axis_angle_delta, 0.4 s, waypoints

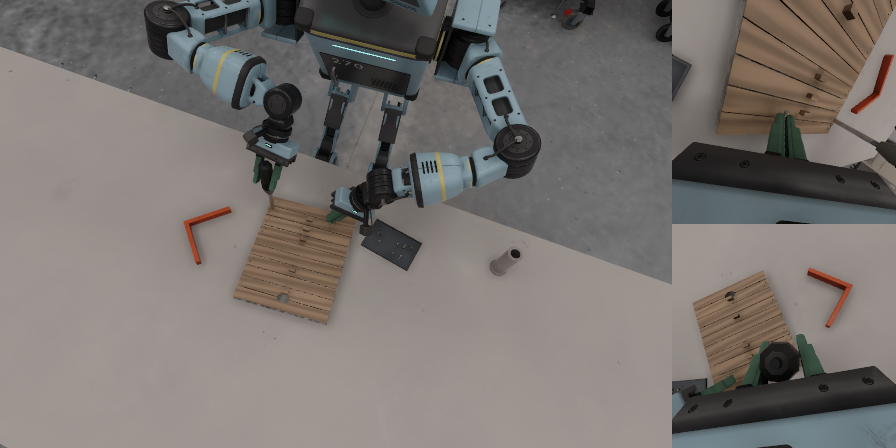R 543 -143 942, 55 -10 -83, -18 -98 0, 35. L 526 31 809, 15 -52 -84, 14 -83 54, 2. Base. Camera 1010 138 1811, -42 -8 -90, -28 96 5

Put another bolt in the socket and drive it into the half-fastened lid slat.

right position: 0.0 0.0 -0.5; rotation: 0.50 0.86 -0.06 0.4; gripper: 0.0
left position: -1.5 -5.6 0.0; rotation: 0.02 -0.77 -0.64 32.4; gripper: 0.0
base: 0.0 0.0 0.0
